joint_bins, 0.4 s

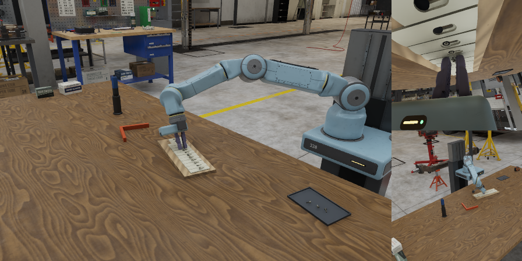R joints 44 72 23 45 -24 91 -136, 642 -329 31, 8 45 -89, -96 26 5, 10. Torso joints 455. Base. Camera 1273 510 551, -58 -71 -40, -77 63 0

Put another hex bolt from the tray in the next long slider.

129 126 128 130 128 128 128 35 128 128 128 128
